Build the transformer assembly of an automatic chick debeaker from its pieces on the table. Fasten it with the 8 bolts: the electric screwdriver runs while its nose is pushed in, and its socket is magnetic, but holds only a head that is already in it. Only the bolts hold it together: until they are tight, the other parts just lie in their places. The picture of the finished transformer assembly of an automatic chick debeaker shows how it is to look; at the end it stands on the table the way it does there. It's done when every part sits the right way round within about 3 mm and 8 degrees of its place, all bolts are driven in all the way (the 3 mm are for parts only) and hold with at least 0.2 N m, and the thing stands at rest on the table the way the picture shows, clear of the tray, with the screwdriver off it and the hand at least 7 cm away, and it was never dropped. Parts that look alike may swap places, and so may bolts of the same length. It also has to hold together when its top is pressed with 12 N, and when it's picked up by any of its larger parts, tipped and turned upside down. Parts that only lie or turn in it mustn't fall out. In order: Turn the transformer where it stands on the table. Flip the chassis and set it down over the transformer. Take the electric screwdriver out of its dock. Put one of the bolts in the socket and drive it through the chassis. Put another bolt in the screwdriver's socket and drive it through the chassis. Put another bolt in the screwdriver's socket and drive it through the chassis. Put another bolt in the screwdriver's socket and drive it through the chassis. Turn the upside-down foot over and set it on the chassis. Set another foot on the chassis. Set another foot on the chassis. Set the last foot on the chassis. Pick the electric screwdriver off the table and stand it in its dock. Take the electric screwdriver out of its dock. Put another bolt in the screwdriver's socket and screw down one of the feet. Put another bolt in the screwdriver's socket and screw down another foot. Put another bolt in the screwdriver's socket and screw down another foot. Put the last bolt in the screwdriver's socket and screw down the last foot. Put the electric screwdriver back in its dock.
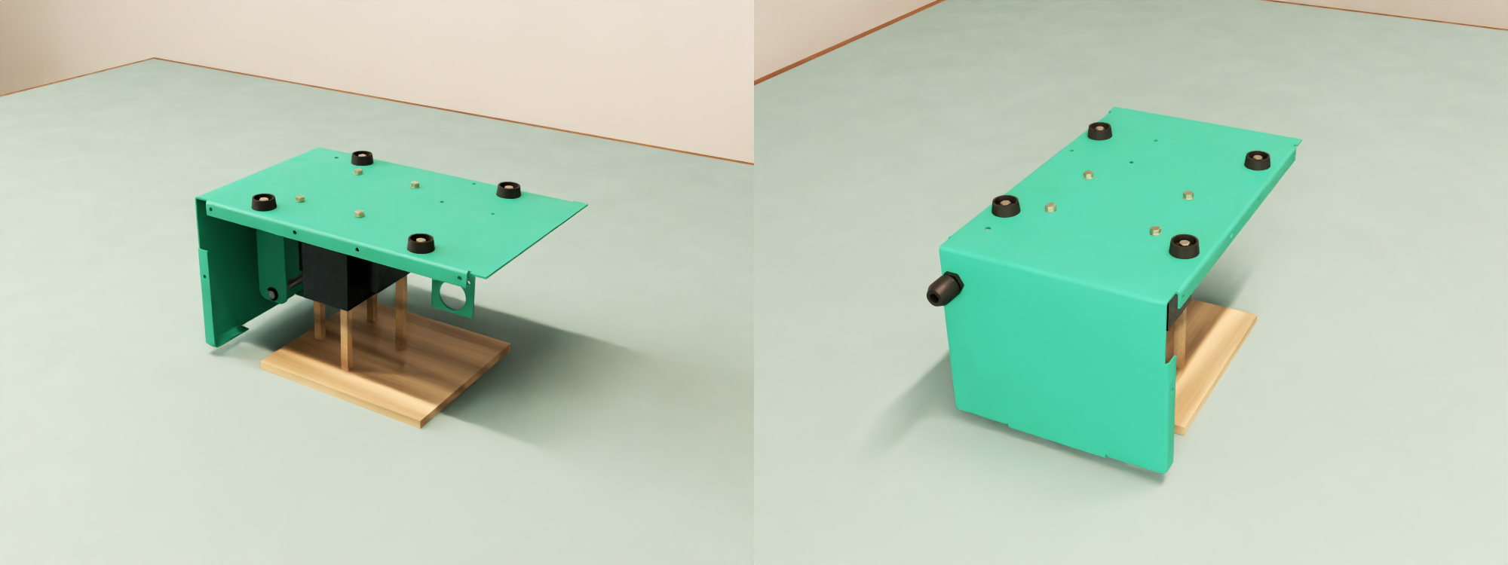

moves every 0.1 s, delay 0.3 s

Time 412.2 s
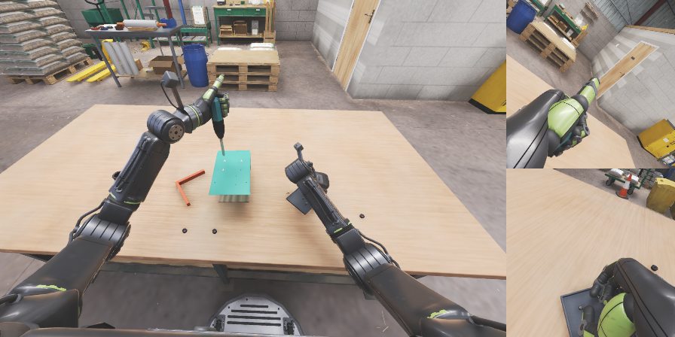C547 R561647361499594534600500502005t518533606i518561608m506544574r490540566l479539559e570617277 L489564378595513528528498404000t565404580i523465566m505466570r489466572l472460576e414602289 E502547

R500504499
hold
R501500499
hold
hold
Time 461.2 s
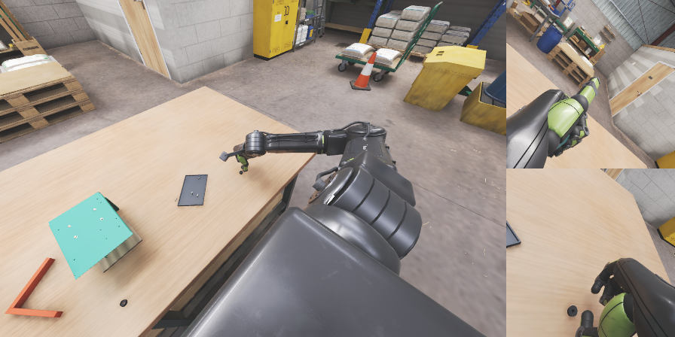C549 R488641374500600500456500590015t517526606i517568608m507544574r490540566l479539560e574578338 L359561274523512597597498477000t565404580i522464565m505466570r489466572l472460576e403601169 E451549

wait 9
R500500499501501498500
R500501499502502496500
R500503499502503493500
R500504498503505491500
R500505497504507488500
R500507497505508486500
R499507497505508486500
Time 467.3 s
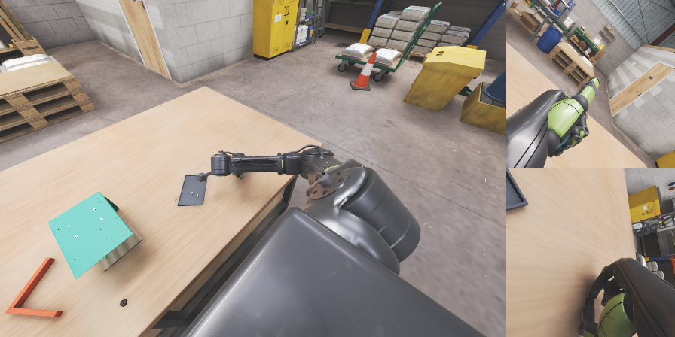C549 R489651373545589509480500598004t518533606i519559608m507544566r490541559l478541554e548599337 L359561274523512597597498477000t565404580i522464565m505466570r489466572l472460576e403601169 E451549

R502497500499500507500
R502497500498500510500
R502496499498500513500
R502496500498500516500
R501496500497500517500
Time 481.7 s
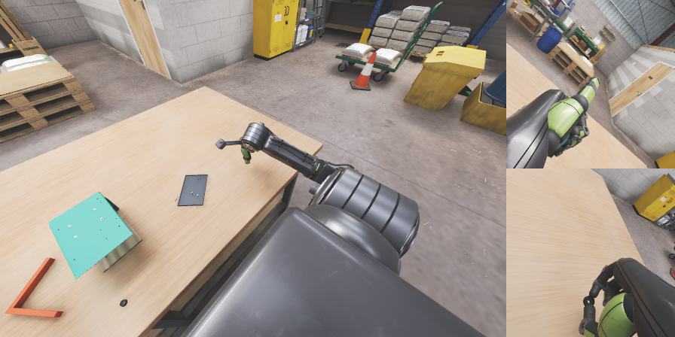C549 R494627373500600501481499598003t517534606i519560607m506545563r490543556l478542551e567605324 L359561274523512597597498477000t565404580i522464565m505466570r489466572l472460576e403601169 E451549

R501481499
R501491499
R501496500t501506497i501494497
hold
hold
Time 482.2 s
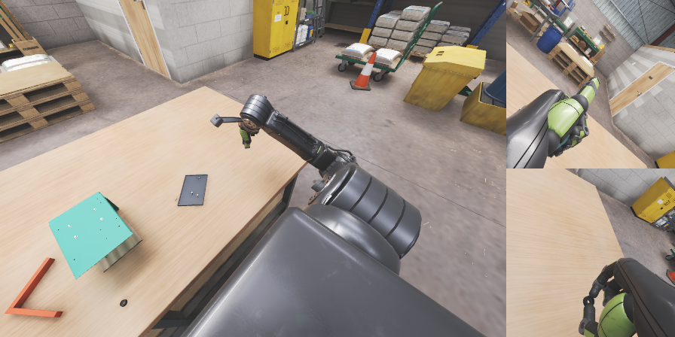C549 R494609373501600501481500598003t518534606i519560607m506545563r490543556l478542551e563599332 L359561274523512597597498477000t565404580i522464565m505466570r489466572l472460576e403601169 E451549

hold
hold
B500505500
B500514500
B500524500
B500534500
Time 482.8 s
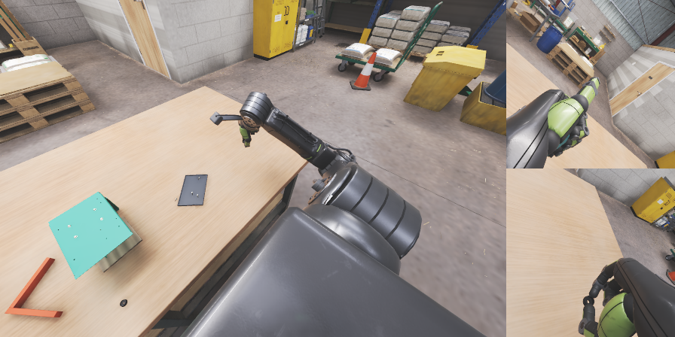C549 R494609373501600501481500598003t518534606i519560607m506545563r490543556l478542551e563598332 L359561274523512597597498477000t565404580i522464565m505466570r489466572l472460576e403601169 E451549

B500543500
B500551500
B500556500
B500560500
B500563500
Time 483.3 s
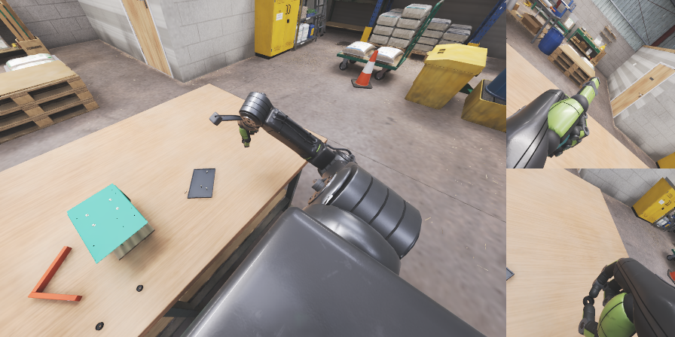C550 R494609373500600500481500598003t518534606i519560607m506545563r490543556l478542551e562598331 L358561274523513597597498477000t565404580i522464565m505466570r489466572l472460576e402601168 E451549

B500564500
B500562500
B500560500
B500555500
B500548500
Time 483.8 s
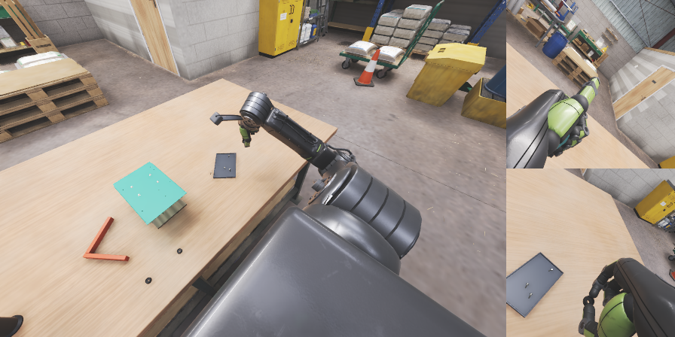C549 R494609373501600501481500598003t518534606i519560607m506545563r490543556l478542551e563598332 L359561274523512597597498477000t565404580i522464565m505466570r489466572l472460576e403601169 E451549

B500540500
B500532500
Rt501506498 B500523499
B500512500
hold
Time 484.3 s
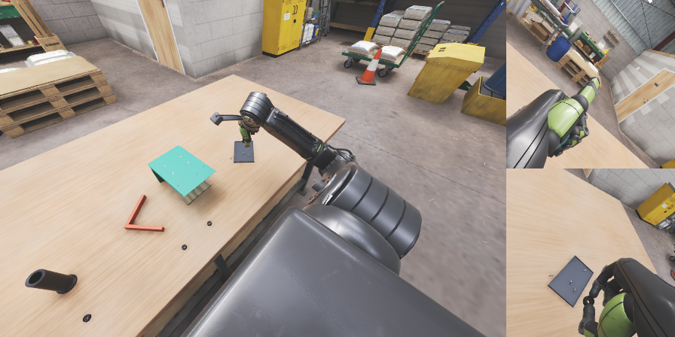C549 R494608374501600501481499598003t518534606i519560607m506545563r490543556l478542551e564598333 L359561274523512597597498477000t565404580i522464565m505466570r489466572l472460576e403601170 E451549

hold
Rt500506497
hold
hold
hold
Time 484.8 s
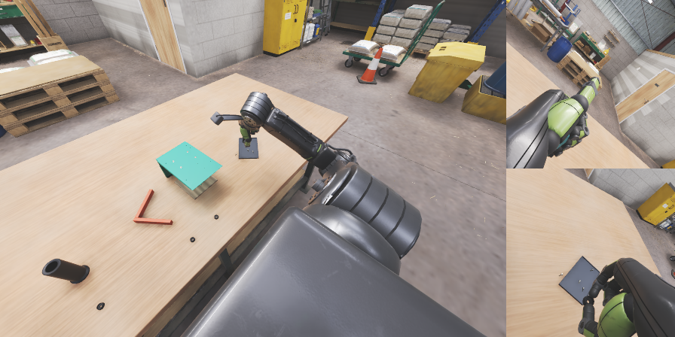C549 R494609374501600501481500598003t518534607i519560607m506545563r490543556l478542551e564598332 L359561275523513597597498477000t565404580i522464565m505466570r489466572l472460576e403601169 E451549

hold
hold
hold
hold
hold
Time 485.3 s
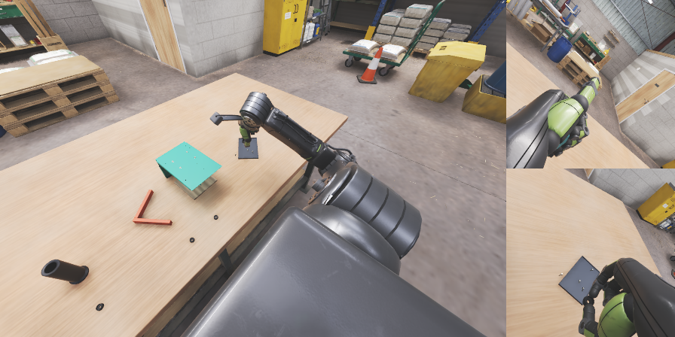C549 R494609373501600501481500598003t518534606i519560607m506545563r490543556l478542551e563598332 L359561274523512597597498477000t565404580i522464565m505466570r489466572l472460576e403601169 E451549

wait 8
R501498499
R501497499
R500493499
R499489499500499500500e500491507
R495486496500497500500e501485511
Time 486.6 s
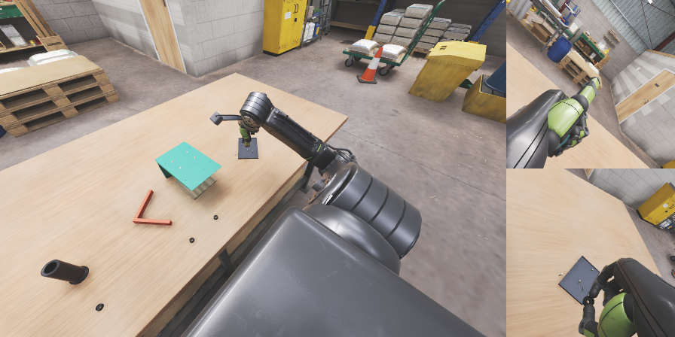C549 R494608373501600501481500598003t518534606i519560607m506545563r490543556l478542551e563598332 L359561274523512597597498477000t565404580i522464565m505466570r489466572l472460576e403601169 E451549

R489484492500495500500e498482513
R481484486500491500500e494481515
R474486481500488500500e490481516
R469491477500486500500e482491512
R465495474499485501500
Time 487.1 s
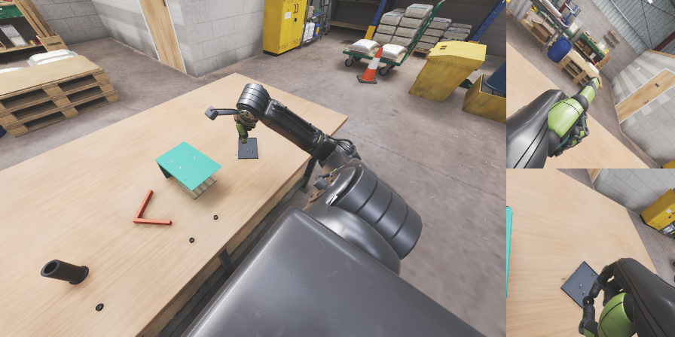C549 R490602371501600501475500597003t518534606i519560607m506545563r490543556l478542551e562593336 L359561274523512597597498477000t565404580i522464565m505466570r489466572l472460576e403601169 E451549

R463500473499484501500
R463504473500483501500
R464507474500483501500
R465510475500484501500
R466512476500485501500
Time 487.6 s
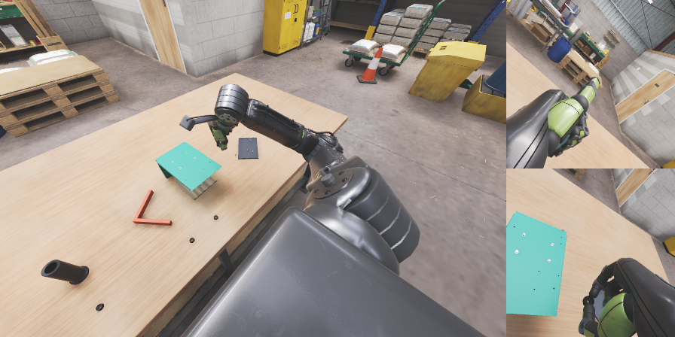C549 R472600358501600500449500586003t518534606i519560607m506545563r490543556l478542551e551590342 L359561274523512597597498477000t565404580i522464565m505466570r489466572l472460576e403601169 E451549

R466514476500485500500
R470515479500486500500
R475512483500488501500
R482509487500492501500
R489506491500495501500
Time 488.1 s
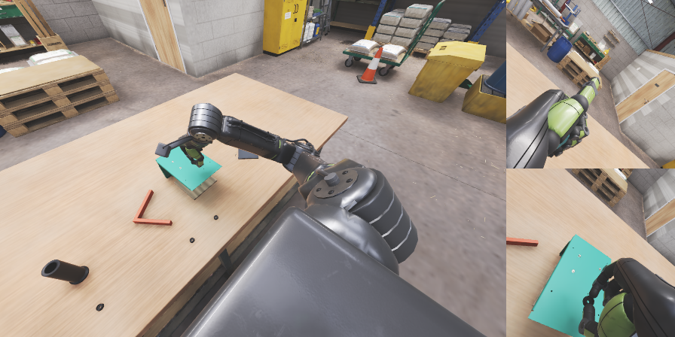C549 R452607345501600501426500567003t518534606i519560607m506545563r490543556l478542551e537596340 L359561274523512597597498477000t565404580i522464565m505466570r489466572l472460576e403601169 E451549

R495503495500497501500
hold
hold
hold
R501499500
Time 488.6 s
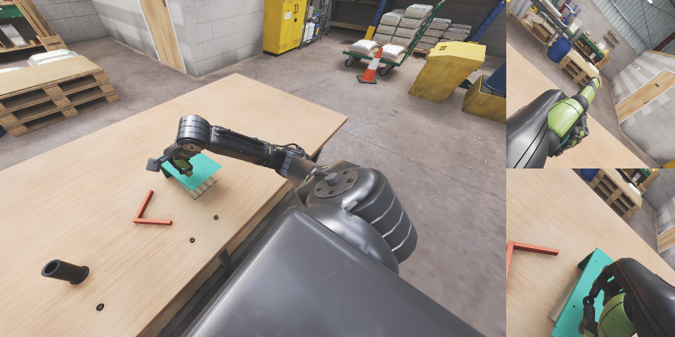C549 R445611340500600501419500558003t518534606i519560607m506545563r490543556l478542551e531599338 L359561274523512597597498477000t565404580i522464565m505466570r489466572l472460576e403601169 E451549

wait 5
R501501500
R501504500
R501508500
R501512501
R501514501
R501515501
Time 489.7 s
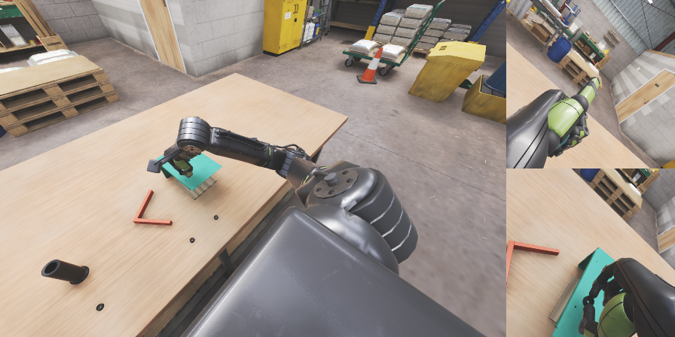C549 R444613340500600501419499558003t518534606i519560607m506545563r490543556l478542551e531600338 L359561274523512597597498477000t565404580i522464565m505466570r489466572l472460576e403601169 E451549

R501513500
R501509500
R501505500
R501502500
R501501500
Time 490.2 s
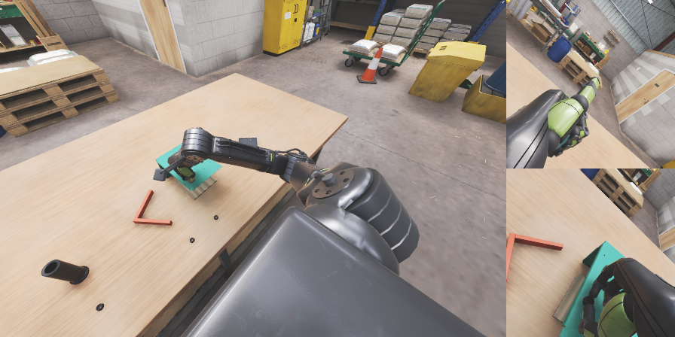C549 R444621340500600500419500558003t518534606i519560607m506545563r490543556l478542551e534602336 L359561274523512597597498477000t565404580i522464565m505466570r489466572l472460576e403601169 E451549

hold
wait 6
R502499499
hold
hold
R502499500
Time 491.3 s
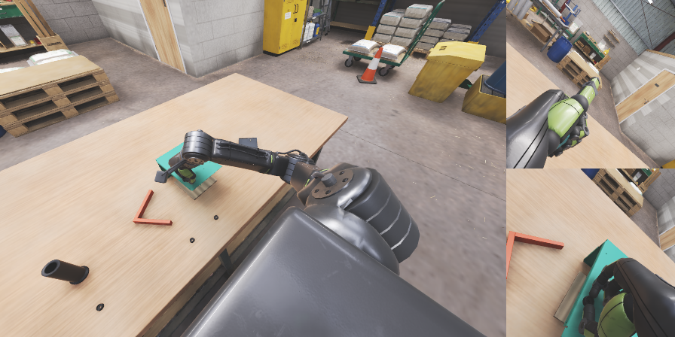C549 R444622340500600501419499558003t518534606i519560607m506545563r490543556l478542551e535603336 L359561274523512597597498477000t565404580i522464565m505466570r489466572l472460576e403601169 E451549

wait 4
R501500500
R501501500
hold
R501500499
R501500499
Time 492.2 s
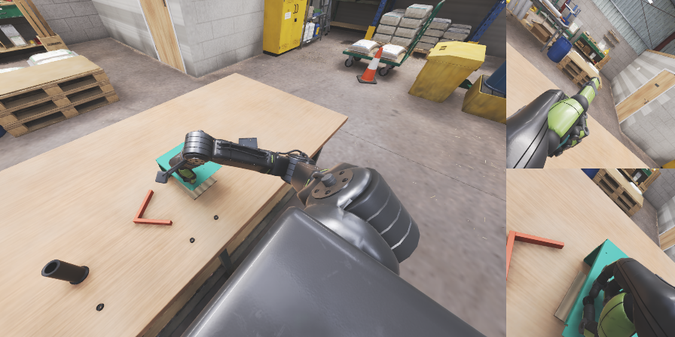C549 R445622340500600501419499558003t518534606i519560607m506545563r490543556l478542551e535603336 L359561274523512597597498477000t565404580i522464565m505466570r489466572l472460576e403601169 E451549

R501501500
Rt501506498
hold
hold
hold
hold
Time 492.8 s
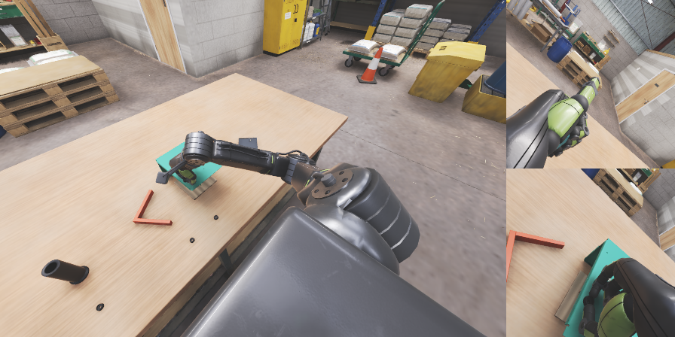C549 R444623340500600501419499558003t518534606i519560607m506545563r490543556l478542551e535603335 L359561274523512597597498477000t565404580i522464565m505466570r489466572l472460576e403601169 E451549

hold
Re498504497
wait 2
Rt501504498i501495497
Rt500501499i500498499
Rt500499500i500501500
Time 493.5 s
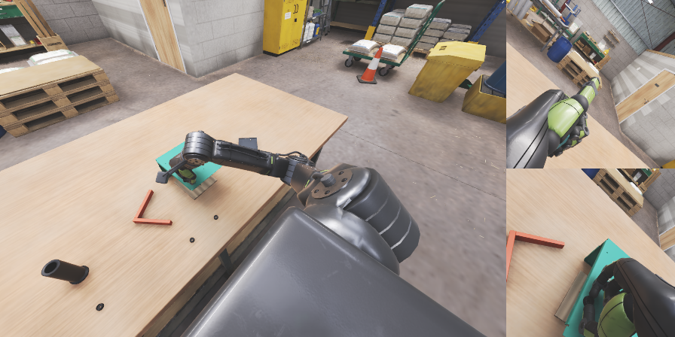C549 R444623340500600501419499558003t518534606i519560607m506545563r490543556l478542551e535604335 L359561274523512597597498477000t565404580i522464565m505466570r489466572l472460576e403601169 E451549

Rt500497500i500504500
Rt500496500i500505500
hold
Rt500497501
Ri499502501
Rt500498501
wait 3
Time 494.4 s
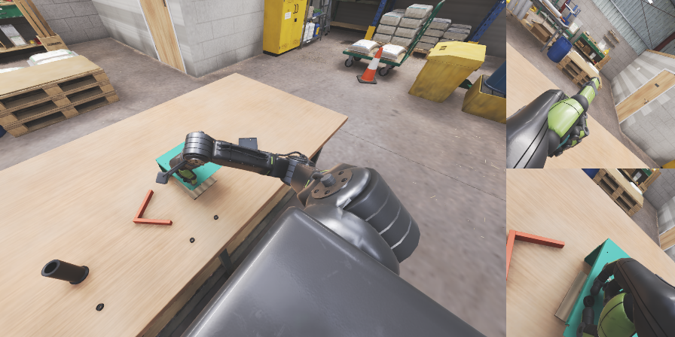C549 R444623340500600501419499558010t518530606i518565607m506545563r490543556l478542551e535604335 L359561274523512597597498477000t565404580i522464565m505466570r489466572l472460576e403601169 E451549

hold
hold
hold
hold
hold
hold
Ri500501501
hold
hold
hold
hold
hold
Rt499500501
hold
Ri500500501
hold
hold
hold
hold
Rt500500499
hold
Ri500501500
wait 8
Ri500500501
hold
hold
hold
hold
E505501
E526502
E557505
E591508
E618510
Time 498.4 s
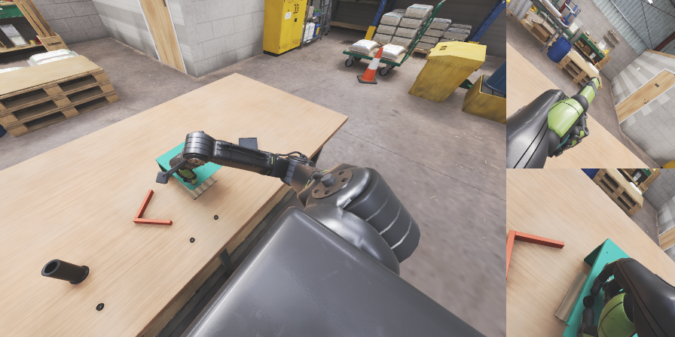C549 R445623341500600501419499559011t517529606i518565607m506545563r490543556l478542551e535604335 L359561275523512597597498477000t565404580i522464565m505466570r489466572l472460576e403601169 E451549

E633511
E632511
E618510
E590508
E555504
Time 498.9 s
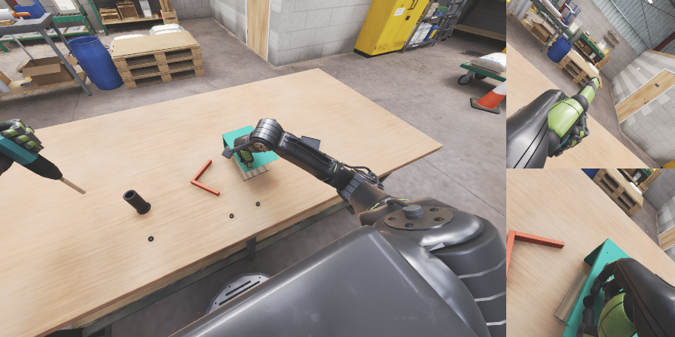C552 R502622355500600501455499589011t517529606i518565607m506545563r490543556l478542551e579603308 L395560335565512575576498435000t565404580i522464565m505466570r489466572l472460576e386600222 E479552

hold
Ri500501500
hold
hold
hold
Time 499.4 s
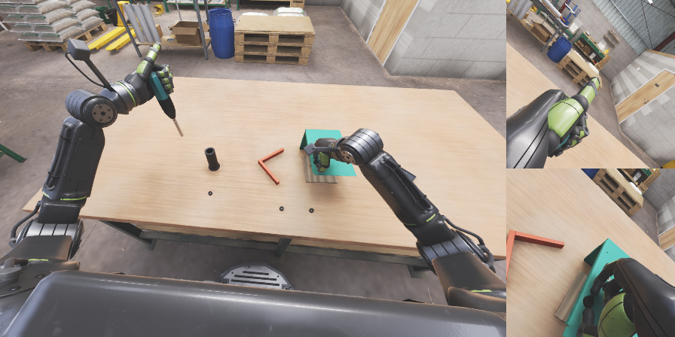C554 R557621342500600501499499600011t517529606i518565607m506545563r490543556l478542551e606603265 L453560372591512539539498408000t565404580i522464565m505466570r489466572l472460576e394599274 E505554

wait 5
Ri499500501
hold
hold
R501498499i500500501
R500495498t500497500i500504501m500499505r500500503l500499501
R498490498m500498507r500499504l501498505
R491485498500499500500m500498508r500498507l500499504
R483483497500497500500m500500506r500499504l500499503
R473483496500496500500i500499500m500501504r500501503l500500502
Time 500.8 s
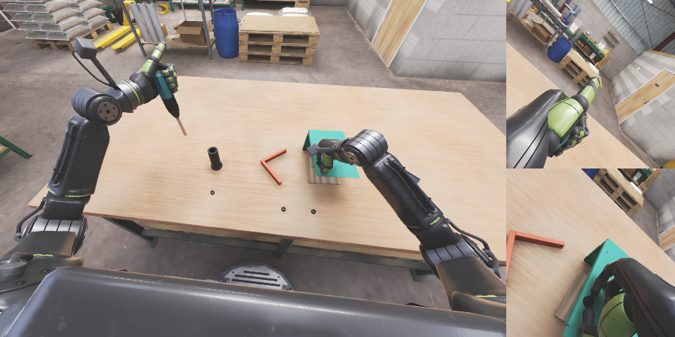C554 R558620341500600500500500600011t517529606i518566608m506544564r490542556l478541551e606602264 L454560372592512538538498408000t565404580i522464565m505466570r489466572l472460576e394599275 E506554

R464484495499496500500r500500502
R458485494499495500500m500500502r500500502l500500502
R455488494500494500500m500500501
R454490493501494500500r500500502l500500502
R454492492500494500500
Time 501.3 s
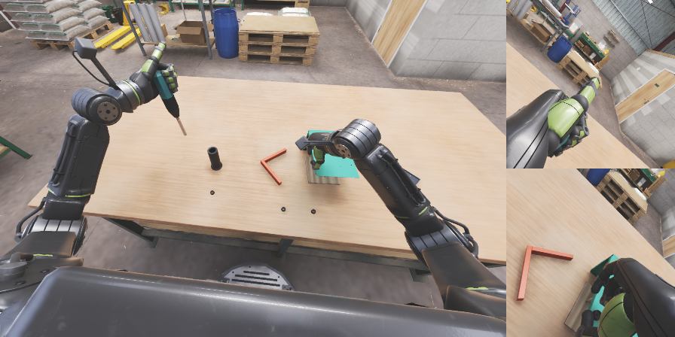C554 R546613340500600500495500600014t517526606i518568608m506543573r490542563l478540557e599602273 L454560372592512538538498408000t565404580i522464565m505466570r489466572l472460576e394599275 E506554

R454494492500494500500r500499501l501500501
R453496493500494501500l501499501
R453498493500494501500e473492518
R453500493500493500500e481481522
R454502493500493500500e484475523
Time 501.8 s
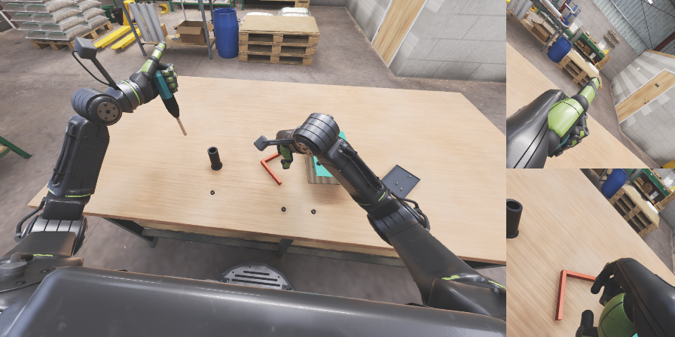C554 R521608336501600500484500599014t517526606i518568608m506543574r490541566l478540559e582602285 L454560372592512538538498408000t565404580i522464565m505466570r489466572l472460576e395599275 E506554

R455504493500494501500e484473522
R458509493500495501500e481481516
R461515494500495501500
R465522494500495501500
R469529494501496501500
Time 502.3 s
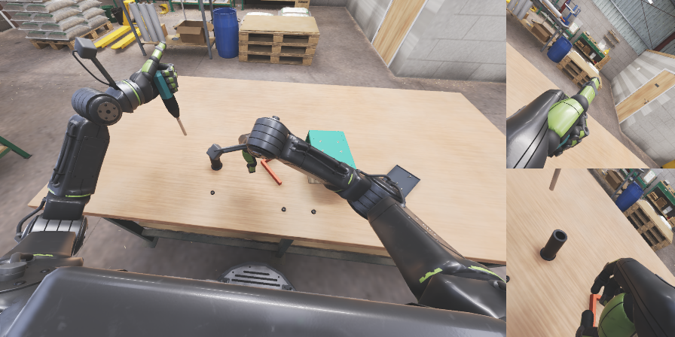C554 R495609333501600500472500596014t517526606i518568608m506543574r490540566l479539560e570592296 L455560372592512538538498408000t565404580i522464565m505466570r489466572l472460576e395599275 E506554

R473535495501496501500
R475538495500496501500e485510494
R478537495500497500500e488500500
R481532496501498500500e490493505
R486524498501498501500e491493505
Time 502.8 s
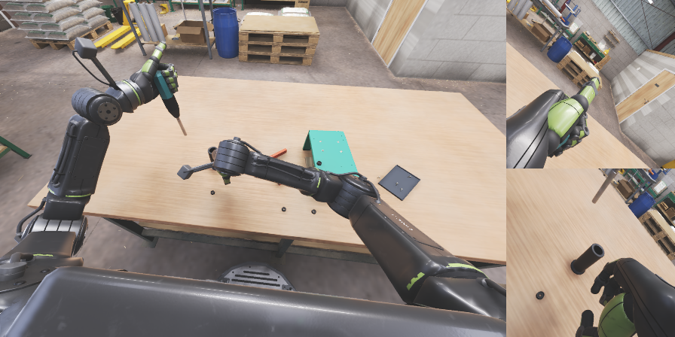C554 R476623330501600500464500593014t517526606i518568608m506543574r490540566l479539560e558595296 L455560372592512538538498408000t565404580i522464565m505466570r489466572l472460576e395599275 E506554

R491516498
R496508499
R499502499
hold
hold
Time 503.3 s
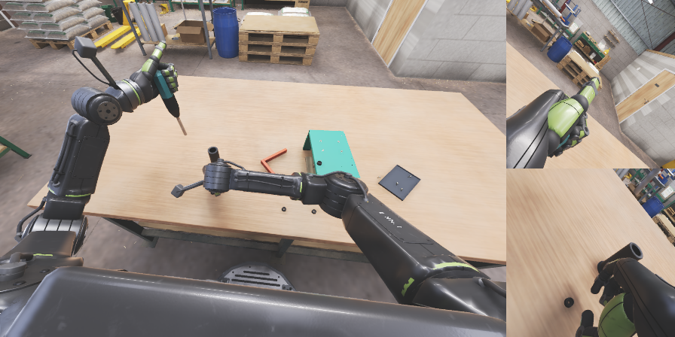C554 R466639329501600500460500592014t517526606i518568608m506543574r490540566l479539560e553594297 L455560372592512538538498408000t565404580i522464565m505466570r489466572l472460576e395599275 E506554

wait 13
Ri500499499
R500502499t500502500i500497499m500500499l500500499
R499505499t500505499i500495498m500500497r500500497l500500498
R498509499t500506499i501494498m500500497l501500497
R497512499t500500501i500501501m500500501r500500501l500500501
R497514499r500500502
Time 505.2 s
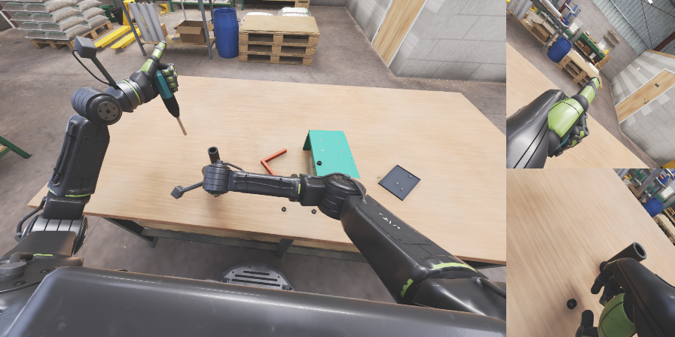C554 R466640329500600500460500592013t517527606i518567607m506543574r490540566l479539559e552594296 L455559372592512538538498408000t565404580i522464565m505466570r489466572l472460576e395599275 E506554

R497515499t500497501l500500502
R499512499r500500501
R500508499
R501505499
R500502499
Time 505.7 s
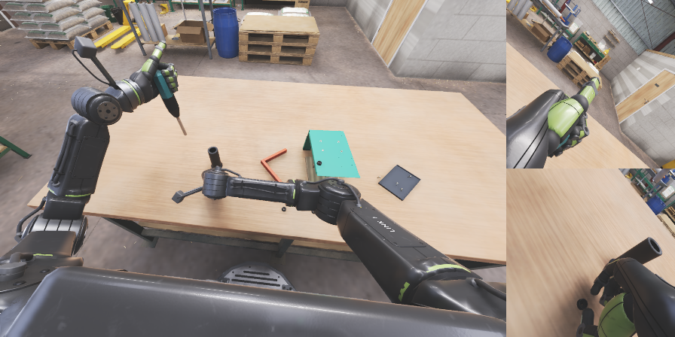C554 R464647329500600500460500592011t517529607i518566608m506543574r490540566l479539559e550597294 L455559372592512538538498408000t565404580i522464565m505466570r489466572l472460576e395599276 E506554

R500500499
hold
hold
hold
hold
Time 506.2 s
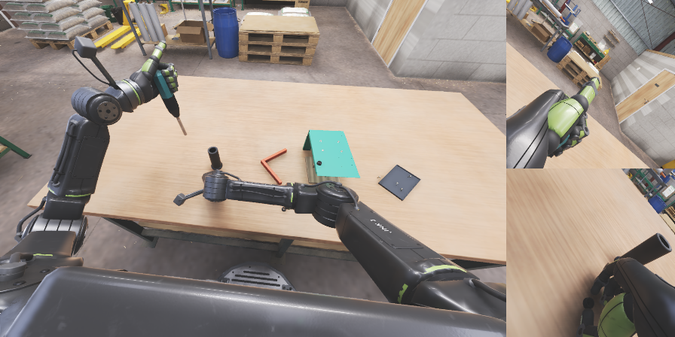C554 R463650329500600500460500592011t517528606i518566608m506543574r490540566l479539559e550599293 L455559372592512538538498408000t565404580i522464565m505466570r489466572l472460576e395599276 E506554

R501499499
R501500499
R501502499
R501502499
R501502499
hold
R501501498t500502500
Rt500503499i500498499r500500499
Rt500505499i500496499m500500497r500500497l500501498
Rt501506498i501494498l501500497
Rm500500497r500500497l501500497
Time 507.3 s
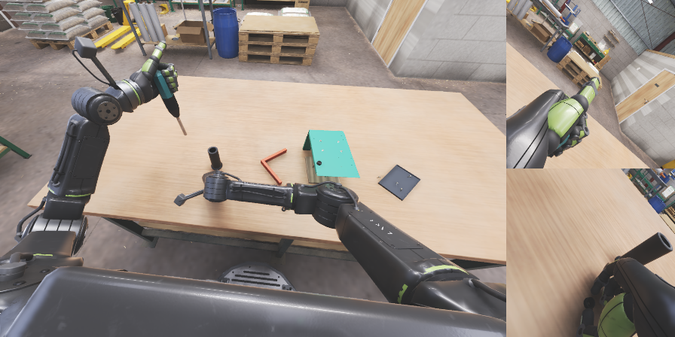C554 R463651330500600500460500592010t517529606i518566607m506543574r490540566l479539559e550599293 L455559372592512538538498408000t565404580i522464565m505466570r489466572l472460576e395599276 E506554

Rm500500497r500500497l501500497
Rt500503499i500497500m500500497r500500497
Ri500496500m500500497r500500497l500500498
R501500499t500503499m500500497r500500497l500500498
Rt500504499i501495499m500500497l500500498
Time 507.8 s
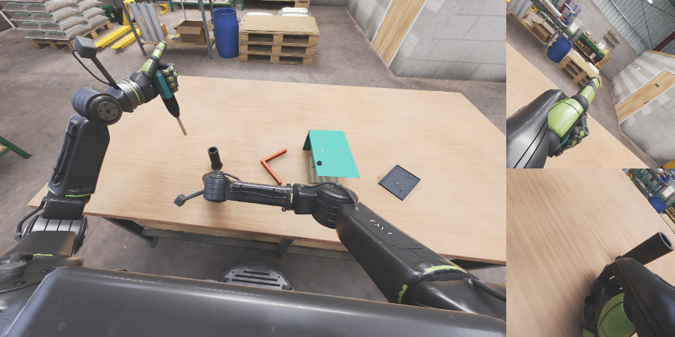C554 R463651329500600500460500592003t518534605i518561606m506543569r490540562l479539555e550599293 L455559372592512538538498408000t565404580i522464565m505466570r489466572l472460576e395599276 E506554

Rt500505499m500500497r500501498l500501498
Rm500501498
Rm500501498r500501499l500501499
Rr499501499l500501499
Rm500501499
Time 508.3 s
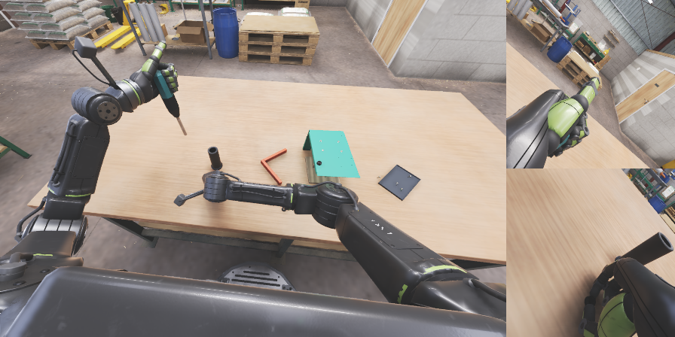C554 R463651330500600500460500592003t518534605i518561607m506543564r490540558l479540552e550599293 L455559372592512538538498408000t565404580i522464565m505466570r489466572l472460576e395599276 E506554

R501500499r500501499l500501499
Rr500501499
hold
Rr500502499
hold
Ri501495498
Re484547452
hold
Rt501505498i501494498
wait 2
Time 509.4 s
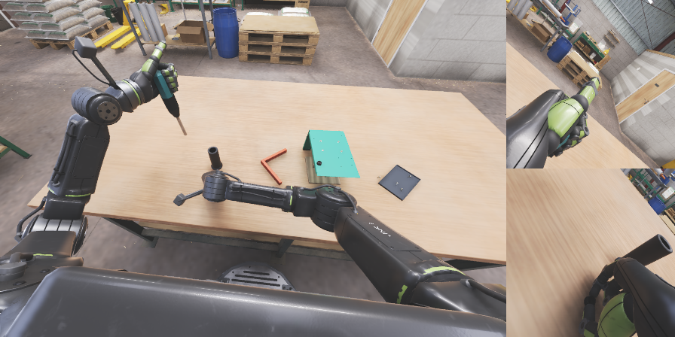C554 R462650329499600501459499591003t518534606i519561607m506545563r490543556l478542551e547605287 L455560372592512537538498408000t565404580i522464565m505466570r489466572l472460576e395599275 E506554

hold
hold
R502499499e501497504
R503495499e503493509
R503489500e505489513
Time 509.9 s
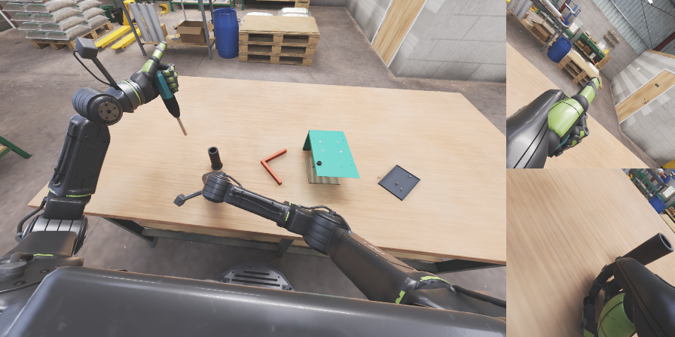C554 R463651329500600500460500592003t518534606i519560607m506545563r490543556l478542551e546611281 L455560372592512537538498408000t565404580i522464565m505466570r489466572l472460576e395599276 E506554

R504480499e507485517
R508473499500502500500e510479521
R515467500500504500500i500495497e515473525
R521462501500505500500e520466528
R526460501499505500500t501506497i501494497e522467525
